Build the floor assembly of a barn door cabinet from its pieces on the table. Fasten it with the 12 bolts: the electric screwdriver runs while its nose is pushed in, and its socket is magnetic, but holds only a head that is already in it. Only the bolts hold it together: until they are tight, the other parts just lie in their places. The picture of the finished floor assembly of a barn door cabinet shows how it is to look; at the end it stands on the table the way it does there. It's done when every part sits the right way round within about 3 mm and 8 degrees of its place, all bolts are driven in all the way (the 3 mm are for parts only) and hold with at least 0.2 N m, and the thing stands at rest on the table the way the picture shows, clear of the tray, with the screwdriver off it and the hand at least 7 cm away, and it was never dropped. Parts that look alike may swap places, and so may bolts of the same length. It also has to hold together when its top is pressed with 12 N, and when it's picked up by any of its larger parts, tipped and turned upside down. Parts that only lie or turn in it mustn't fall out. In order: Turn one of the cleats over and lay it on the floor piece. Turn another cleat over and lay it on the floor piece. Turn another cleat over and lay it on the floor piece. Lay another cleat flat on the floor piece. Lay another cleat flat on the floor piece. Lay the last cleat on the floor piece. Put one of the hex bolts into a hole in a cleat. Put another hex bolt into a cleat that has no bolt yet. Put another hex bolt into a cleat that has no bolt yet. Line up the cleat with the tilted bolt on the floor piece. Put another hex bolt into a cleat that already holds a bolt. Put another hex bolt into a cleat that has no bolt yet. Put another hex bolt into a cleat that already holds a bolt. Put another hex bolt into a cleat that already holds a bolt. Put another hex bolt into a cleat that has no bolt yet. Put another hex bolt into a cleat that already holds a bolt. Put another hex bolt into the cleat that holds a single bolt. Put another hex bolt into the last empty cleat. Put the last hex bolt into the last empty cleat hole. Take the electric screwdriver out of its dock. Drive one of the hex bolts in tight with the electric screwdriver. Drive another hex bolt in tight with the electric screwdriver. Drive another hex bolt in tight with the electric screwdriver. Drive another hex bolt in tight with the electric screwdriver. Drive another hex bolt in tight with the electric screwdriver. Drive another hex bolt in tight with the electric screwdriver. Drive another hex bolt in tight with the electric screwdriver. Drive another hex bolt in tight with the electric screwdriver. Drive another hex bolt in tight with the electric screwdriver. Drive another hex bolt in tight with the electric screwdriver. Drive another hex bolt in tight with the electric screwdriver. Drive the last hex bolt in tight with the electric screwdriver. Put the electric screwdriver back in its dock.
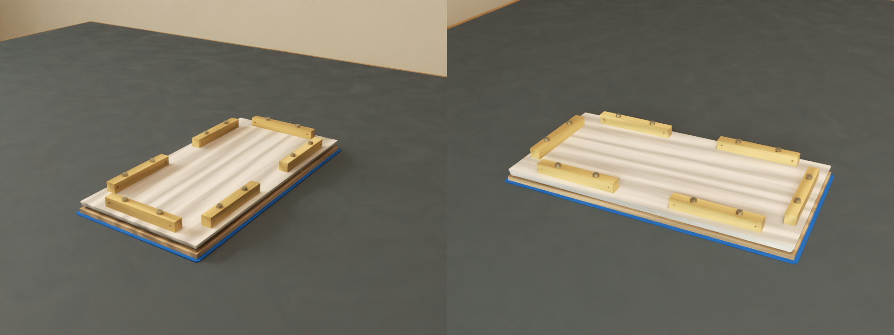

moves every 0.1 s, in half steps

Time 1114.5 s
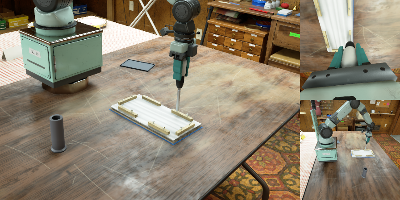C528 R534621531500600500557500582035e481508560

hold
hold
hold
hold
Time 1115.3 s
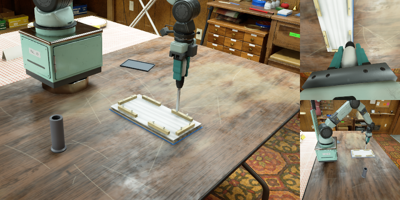C528 R534621531500600500557500582035e481508560

hold
R496508501
hold
R498508500
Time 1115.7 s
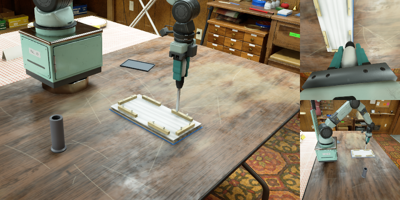C528 R534622531500600500557500582035e481508560

hold
hold
hold
hold
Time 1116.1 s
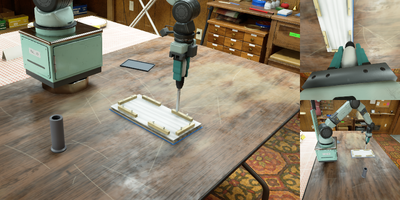C528 R534622531500600500557500582035e481509560

hold
hold
R498508500
hold
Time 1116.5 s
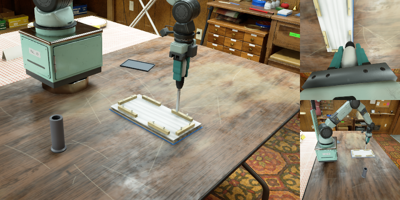C528 R534622531500600500557500582035e481509560

hold
hold
hold
R498506502
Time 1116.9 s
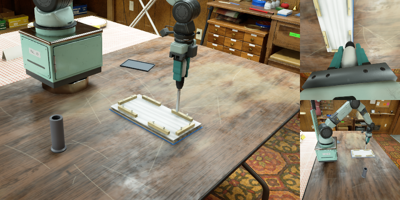C528 R534622531500600500557500582035e481509560

hold
hold
hold
R496508501
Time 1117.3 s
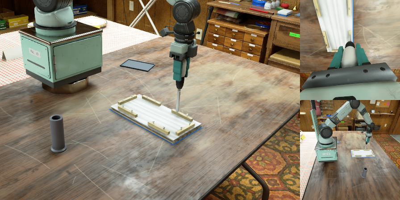C528 R534622531500600500557500582035e481509560

hold
hold
R498506502
hold
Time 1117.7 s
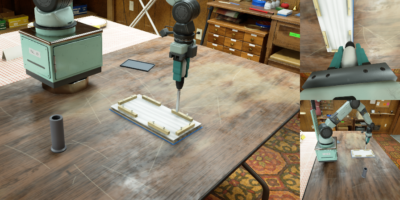C528 R534622531500600500557500582035e481509560

hold
hold
hold
R496508501
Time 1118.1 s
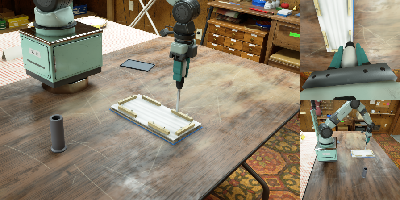C528 R534622531500600500557500582035e481509560

hold
hold
hold
R496508503
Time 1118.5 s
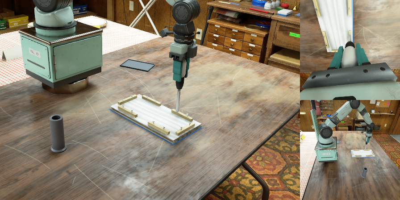C528 R534622531500600500557500582035e481509560

hold
R498510502
hold
hold
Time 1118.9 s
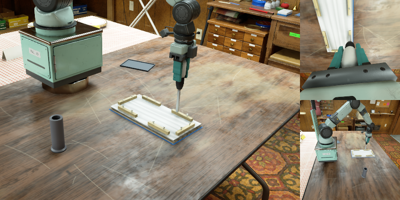C528 R534623531500600500557500582035e481509560

hold
hold
hold
hold
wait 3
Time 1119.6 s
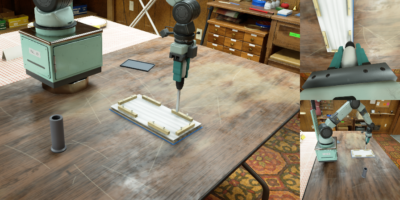C528 R534623531500600500557500582035e481509560

hold
hold
hold
R498506500
R500498500
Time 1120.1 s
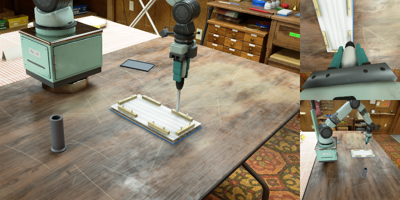C528 R534622531500600500557500582035e481509560

R502490498
R502480498
R505470493
R518466480
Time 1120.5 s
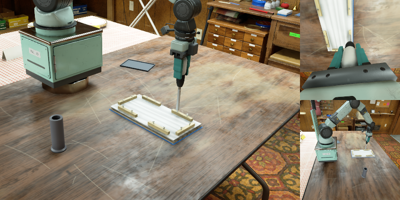C528 R534619531500600500557500582035e480508561

R533478469
R538492464
R535498469
R526502477
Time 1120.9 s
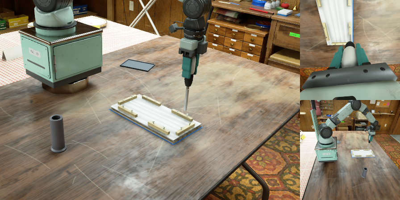C528 R541616524499600500557500582035e483512557

R520502486
hold
hold
hold
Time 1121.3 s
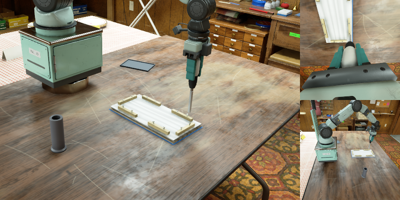C528 R544617522500600500557500582035e484515556

hold
hold
R500498500
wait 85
R498500500
R495504505
R493508507
R495508505
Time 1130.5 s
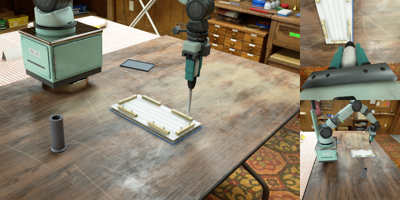C528 R543618523499600500557500582035e484514557

R498506502
R500504500
hold
R500500498
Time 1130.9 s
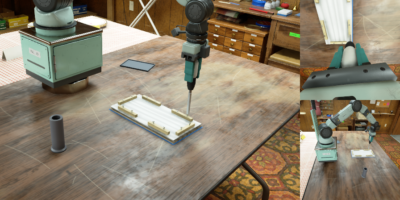C528 R543619523499600500557500582035e484515557

R500500498
R498502498
R498502500
R498502500
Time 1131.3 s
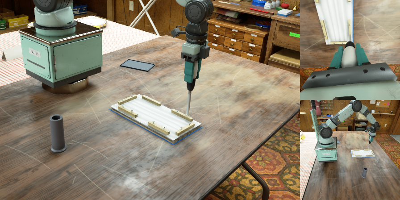C528 R542619523500600500557500582035e484515556

R498504500
R498506502
R496508503
hold
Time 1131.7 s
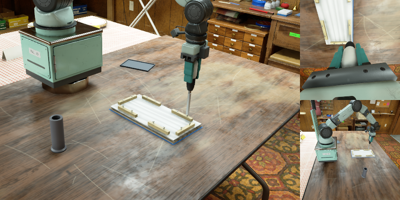C528 R542620523500600500557500582035e484515557

R498508500
R498508500
hold
hold
